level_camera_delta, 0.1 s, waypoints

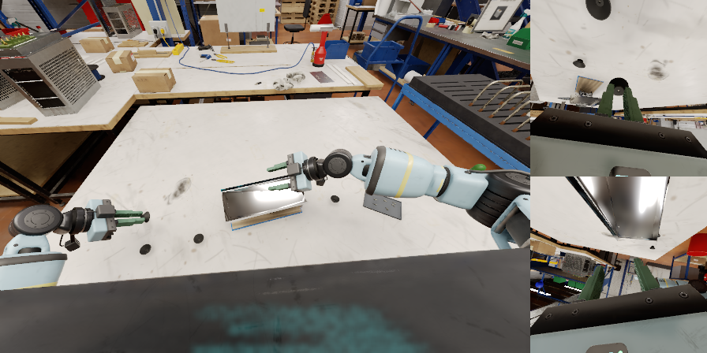R 22 442 370, -83 53 18, 6 41 -91, 53. L -415 527 276, 52 73 45, -56 -11 82, 18. Base. Camera 663, 0 76 65, 100 0 0

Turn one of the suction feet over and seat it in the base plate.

R366473484532464554501 L611442538550548470482 B500500500
